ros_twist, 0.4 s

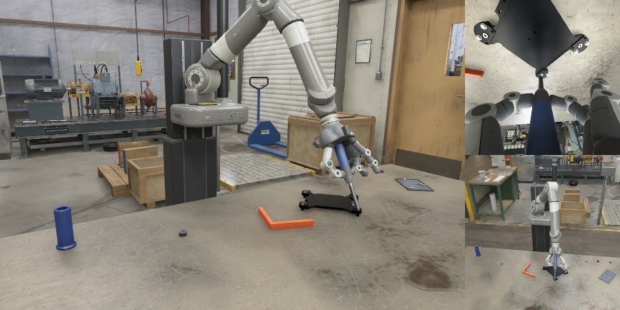R 632 245 120, 46 6 -89, 4 100 8, 22, tips 0 -26 157, 30 102 174, 0 20 159, -30 95 176. Base. Camera 1361 -598 426, -85 48 -22, 49 87 0

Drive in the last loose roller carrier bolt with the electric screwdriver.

twist: {linear: {x: -0.005, y: 0.000, z: 0.027}, angular: {x: 0.01, y: -0.03, z: 0.00}}
gripper: {position: 0.008}
thumb: {thumb_x: 0.000, thumb_y: 0.000, thumb_z: 0.000}
index: {index_x: 0.000, index_y: 0.000, index_z: 0.000}
middle: {middle_x: 0.000, middle_y: 0.000, middle_z: 0.000}
ring: {ring_x: 0.000, ring_y: 0.000, ring_z: 0.000}
cmd_vel: {linear: {x: 0.000, y: 0.000}, angular: {z: 0.000}}
